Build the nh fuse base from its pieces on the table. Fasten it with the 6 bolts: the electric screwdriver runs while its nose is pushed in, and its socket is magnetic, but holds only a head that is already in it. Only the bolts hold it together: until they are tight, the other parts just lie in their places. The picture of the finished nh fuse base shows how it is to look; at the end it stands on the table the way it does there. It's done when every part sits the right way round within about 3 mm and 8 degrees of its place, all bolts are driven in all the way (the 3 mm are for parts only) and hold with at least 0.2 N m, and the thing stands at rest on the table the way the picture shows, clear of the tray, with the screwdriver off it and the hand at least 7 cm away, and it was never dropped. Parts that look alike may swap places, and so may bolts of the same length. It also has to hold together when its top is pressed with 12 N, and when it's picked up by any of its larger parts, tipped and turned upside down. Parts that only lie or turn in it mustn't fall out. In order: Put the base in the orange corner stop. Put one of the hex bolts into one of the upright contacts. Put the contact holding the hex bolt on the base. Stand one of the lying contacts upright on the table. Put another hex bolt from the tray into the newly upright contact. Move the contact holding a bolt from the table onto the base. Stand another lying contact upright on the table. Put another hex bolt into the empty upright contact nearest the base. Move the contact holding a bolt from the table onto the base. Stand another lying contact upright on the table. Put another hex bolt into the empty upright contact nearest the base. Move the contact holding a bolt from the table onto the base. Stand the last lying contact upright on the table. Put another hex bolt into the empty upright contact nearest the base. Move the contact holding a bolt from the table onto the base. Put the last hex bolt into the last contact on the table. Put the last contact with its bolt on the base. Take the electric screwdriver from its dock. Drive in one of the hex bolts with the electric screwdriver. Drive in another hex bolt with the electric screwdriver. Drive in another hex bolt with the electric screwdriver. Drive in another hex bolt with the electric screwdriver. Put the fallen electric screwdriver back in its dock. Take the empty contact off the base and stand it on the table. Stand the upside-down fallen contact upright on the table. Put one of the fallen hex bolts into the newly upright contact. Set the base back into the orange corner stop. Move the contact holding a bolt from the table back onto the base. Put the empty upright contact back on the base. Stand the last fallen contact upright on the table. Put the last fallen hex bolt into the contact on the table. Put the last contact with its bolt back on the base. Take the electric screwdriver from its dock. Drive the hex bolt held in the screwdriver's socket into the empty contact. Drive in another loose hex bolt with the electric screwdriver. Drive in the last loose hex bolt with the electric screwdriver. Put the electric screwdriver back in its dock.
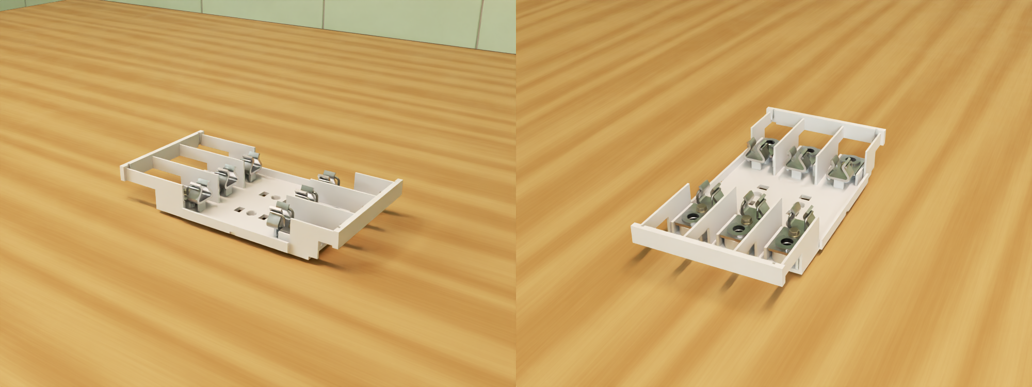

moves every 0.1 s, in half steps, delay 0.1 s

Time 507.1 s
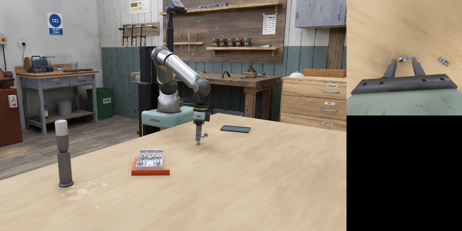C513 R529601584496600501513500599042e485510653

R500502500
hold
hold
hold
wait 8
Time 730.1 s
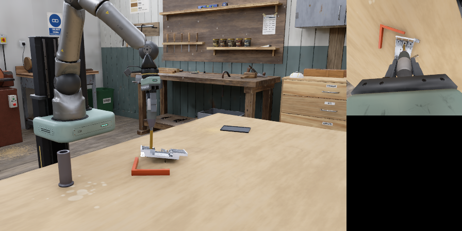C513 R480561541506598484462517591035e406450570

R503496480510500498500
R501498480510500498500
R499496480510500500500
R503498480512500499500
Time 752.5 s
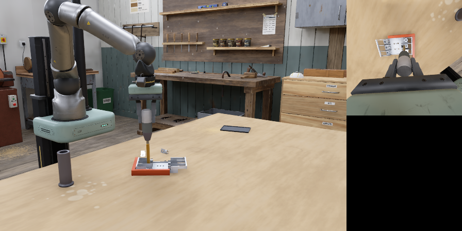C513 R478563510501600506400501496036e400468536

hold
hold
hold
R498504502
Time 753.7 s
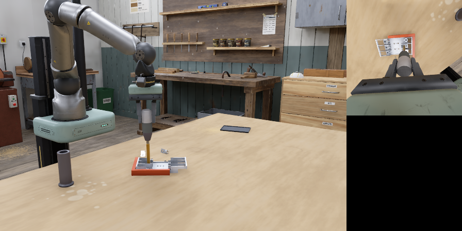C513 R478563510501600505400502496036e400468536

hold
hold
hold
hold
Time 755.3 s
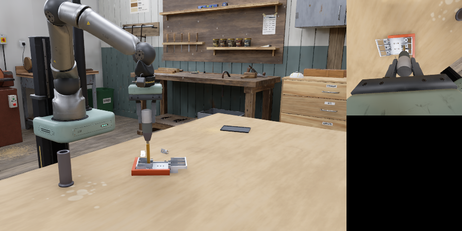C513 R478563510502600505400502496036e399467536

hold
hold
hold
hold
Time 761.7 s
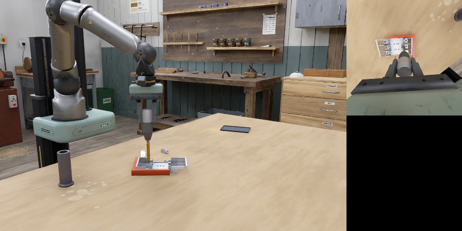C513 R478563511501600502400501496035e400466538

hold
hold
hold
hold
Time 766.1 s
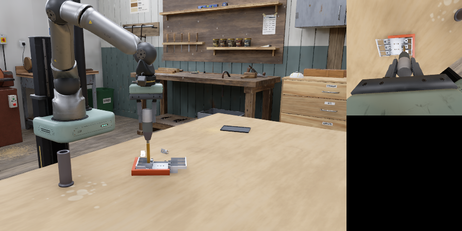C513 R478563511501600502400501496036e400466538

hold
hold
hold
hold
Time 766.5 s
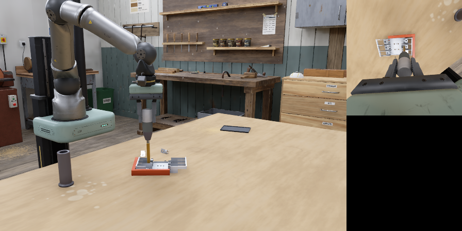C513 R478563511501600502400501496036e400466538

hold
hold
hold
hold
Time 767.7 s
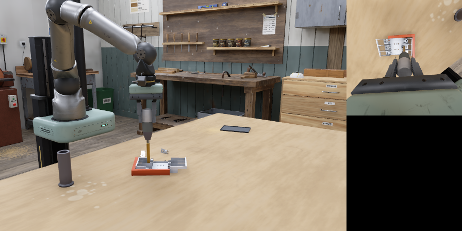C513 R478563511501600502400501496035e400466538

hold
hold
hold
hold
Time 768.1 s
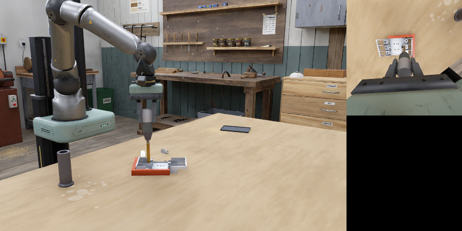C513 R478563511500600502400501496036e400466538

hold
hold
hold
hold
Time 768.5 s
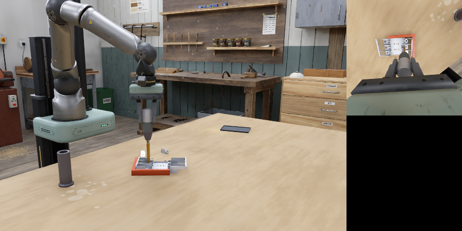C513 R478563511501600502400501496036e400466538

hold
hold
hold
R496502500504500500500
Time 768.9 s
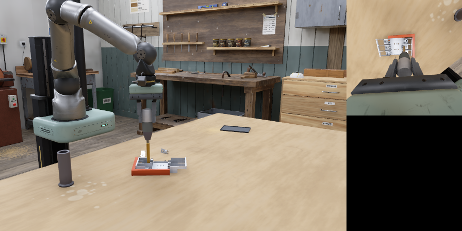C513 R478563511501600502400501496036e400466538

R492504498504500496500
R486504499504500490500
R482506499501500488500
R480504499501500486500
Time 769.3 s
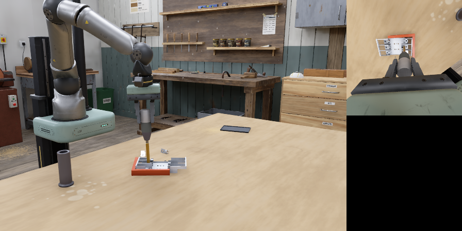C513 R476564511505600503400505496036e397466538

R480504499501500486500
R478506501501502484500
R480508501501502484500
R486508499501502488500
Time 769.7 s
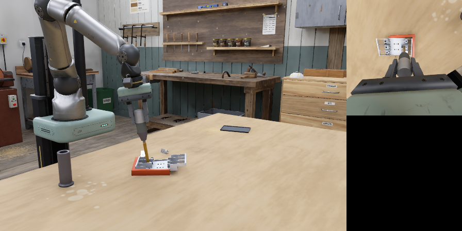C513 R471564511516599503401516495036e389463540

hold
R498508496
R498506496
R498504496
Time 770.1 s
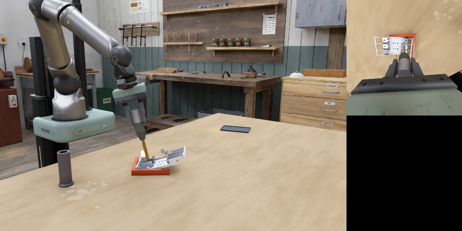C513 R470565512522597504403523495036e385462540

R498504496500504502500
hold
hold
R498506496
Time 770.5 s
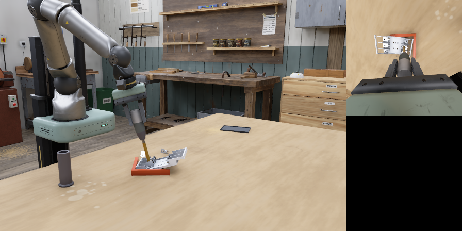C513 R470565511524597505403524495036e384463539

hold
R496504494
hold
hold
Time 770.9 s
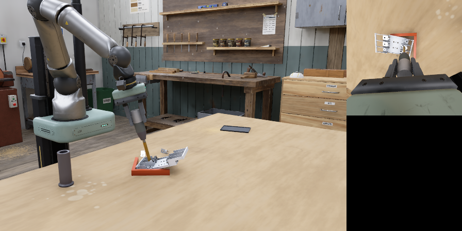C513 R470565512525597505403525495036e384463539

hold
hold
R494508492
R494506492
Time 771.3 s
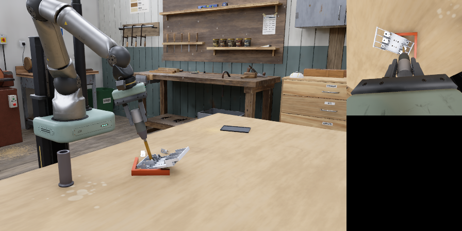C513 R470564512526596506404526495038e383463539

hold
hold
hold
hold
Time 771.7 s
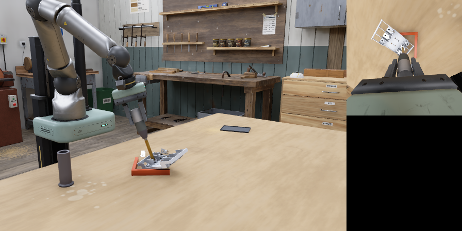C513 R470564512525597506404526495038e383463539

hold
R492510490
hold
hold
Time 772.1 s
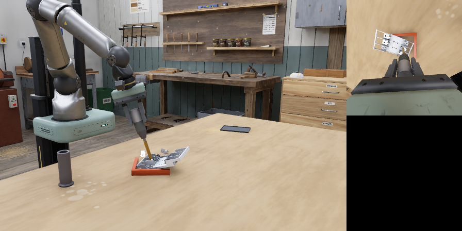C513 R470565512524597505403525496036e384463539

hold
hold
hold
hold
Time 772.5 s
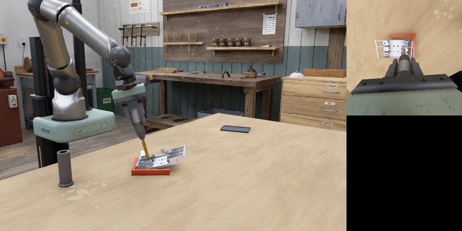C513 R469565511523597504403523496036e384462539

hold
hold
hold
hold
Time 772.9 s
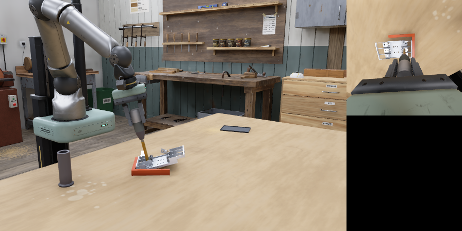C513 R469565511521598504402521496036e385462540

hold
hold
hold
hold
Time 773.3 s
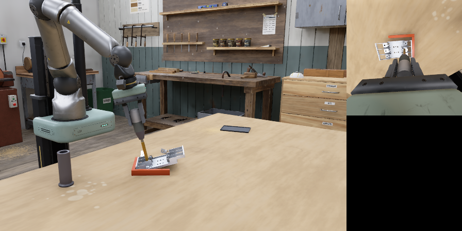C513 R469565511521598503402521496036e385462540

R502502500
hold
hold
hold
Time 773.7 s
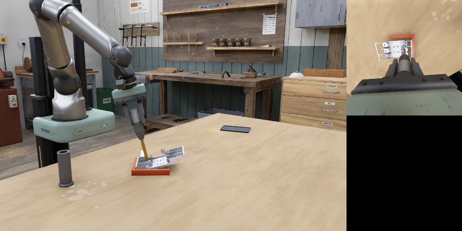C513 R469565511521598503402521496036e385462540

hold
hold
hold
hold
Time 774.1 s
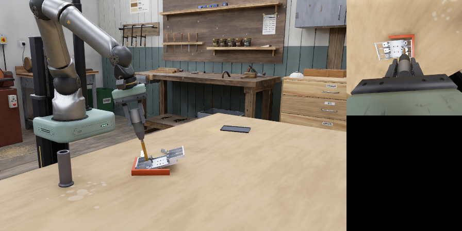C513 R469565511521598503402521496036e385462540

hold
R502504500
R502502500
hold
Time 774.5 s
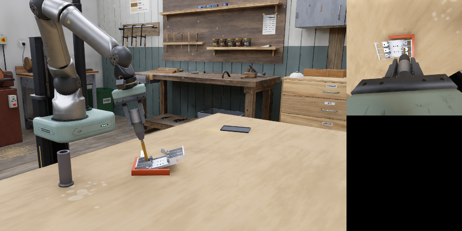C513 R469565511521598502402521496036e385462540

hold
hold
hold
hold
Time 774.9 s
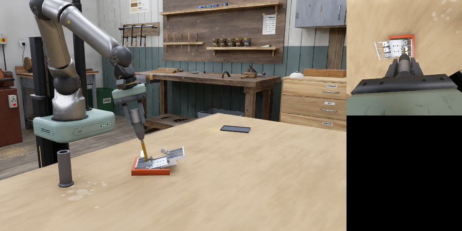C513 R469565511521598502402521496035e385462540

hold
hold
hold
R506500502504500500500
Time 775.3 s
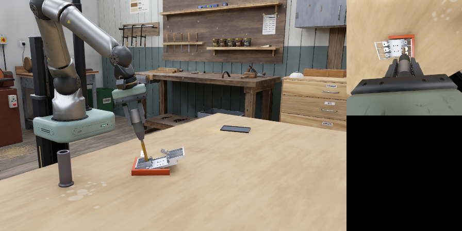C513 R469565511521598502402521496035e385462540

R516494503504500506500
R522492505502498510500
R524492503503498512500
R522492499501500512500
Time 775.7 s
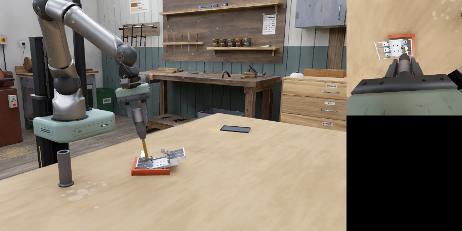C513 R472564511515599504401516496036e389463540

R522492499499500512500
R520496503501502512500
R520498501501500512500
R516498501501500512500
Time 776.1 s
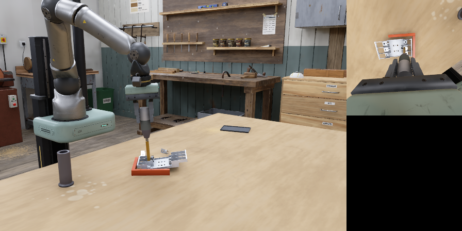C513 R476564512505600504400505496036e397465538

hold
hold
R500496500498500500500
hold
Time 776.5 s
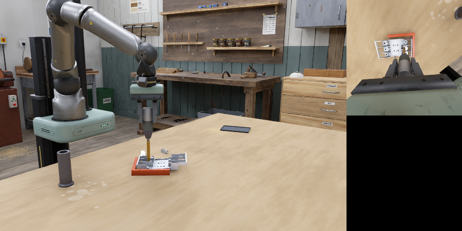C513 R478564512500600505400500497036e401467537

hold
hold
hold
hold
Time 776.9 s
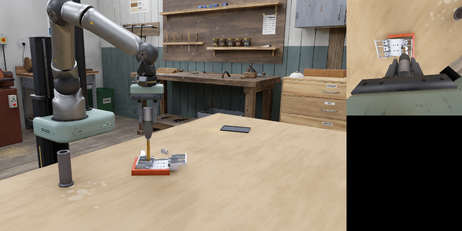C513 R478564512499600504400499497035e401467537

hold
R500500500
R502498500
R500496500
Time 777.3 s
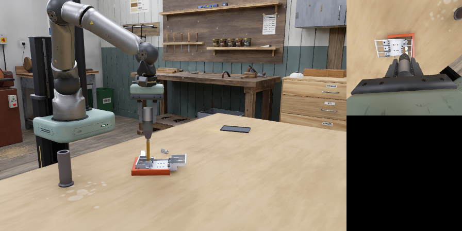C513 R478564512499600504400499496035e402467537

hold
hold
hold
hold
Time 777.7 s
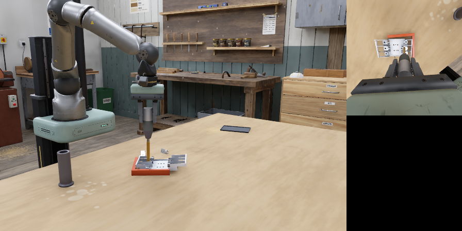C513 R478564512499600503400499496035e402467537

hold
hold
hold
hold
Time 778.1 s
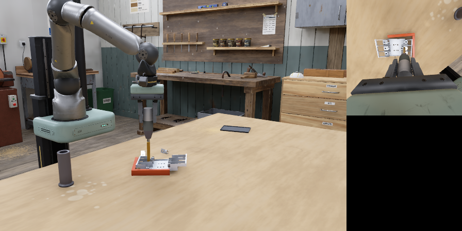C513 R478564512499600504400499496036e401467537

hold
hold
hold
hold
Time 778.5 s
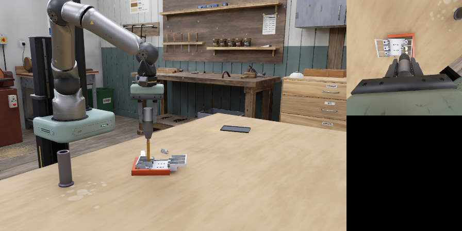C513 R478564512499600504400499496036e401467537

hold
hold
hold
hold
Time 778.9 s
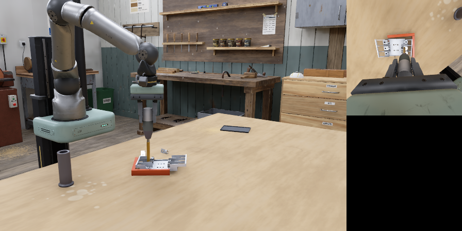C513 R478564512499600503400499497036e402467537

hold
hold
hold
hold
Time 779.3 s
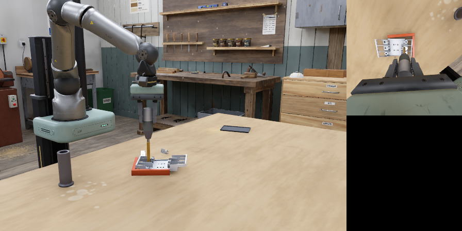C513 R478564512499600504400499496035e402467537

hold
R498500500
R498498500
hold
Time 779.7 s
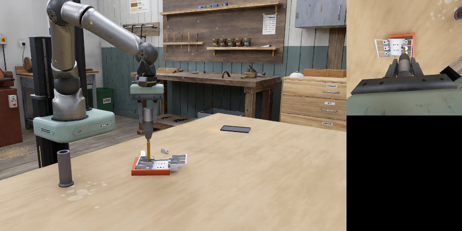C513 R478564512499600504400499496036e401467537

hold
hold
hold
hold
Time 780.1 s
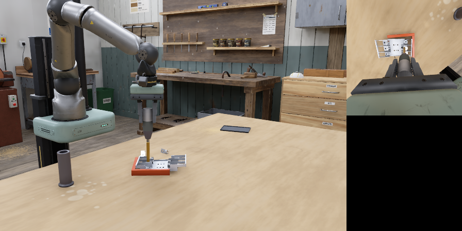C513 R478564512499600504400499496035e402467537

R502498500502500498500
hold
hold
hold
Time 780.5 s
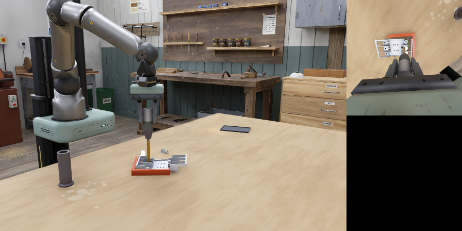C513 R478564512500600505400500496036e401467537

R500498500
hold
hold
hold
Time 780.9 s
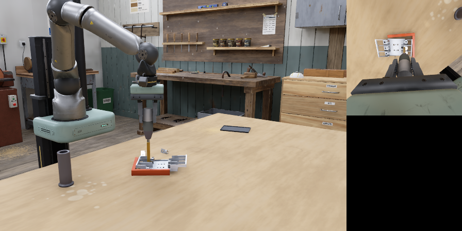C513 R478564512499600504400499496036e401467537

hold
hold
hold
hold
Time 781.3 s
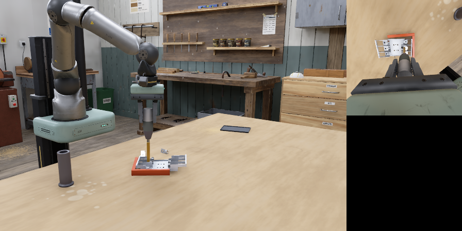C513 R478564512499600504400499496036e402467537

hold
hold
R500500502500500500500
R500498502
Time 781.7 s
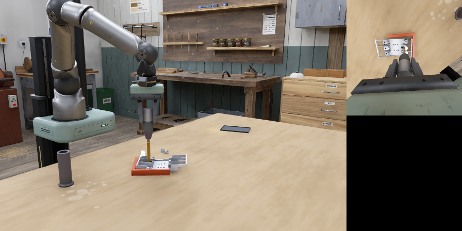C513 R478563512500600504400500497036e401467537

hold
hold
hold
hold
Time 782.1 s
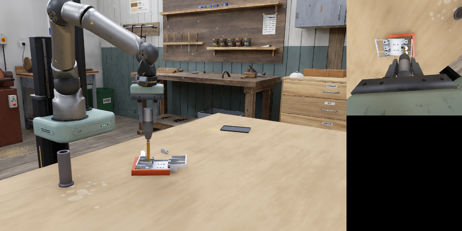C513 R478564512499600504400499496036e402467537

hold
hold
hold
hold
